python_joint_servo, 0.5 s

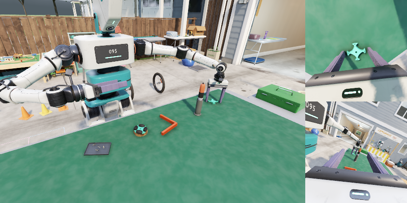R joints 39 64 -42 112 -24 52 -97, 399 -87 300, 0 100 0, 97 0 26, 92. L joints 78 63 -94 42 -83 77 -65, 464 639 18, -1 0 -100, -68 -73 1, 92. Torso joints 313. Base. Camera 1038 -371 583, -70 53 -48, 59 81 2
right.servo_j([0.675, 1.124, -0.741, 1.960, -0.412, 0.914, -1.687])
right.gripper.move(0.092)
left.servo_j([1.366, 1.103, -1.640, 0.725, -1.449, 1.346, -1.142])
left.gripper.move(0.092)
torso.move(0.313)
base.move(0.000, 0.000, 0.000)

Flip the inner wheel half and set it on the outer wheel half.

left.servo_j([1.359, 1.104, -1.639, 0.727, -1.446, 1.339, -1.133])
left.gripper.move(0.088)
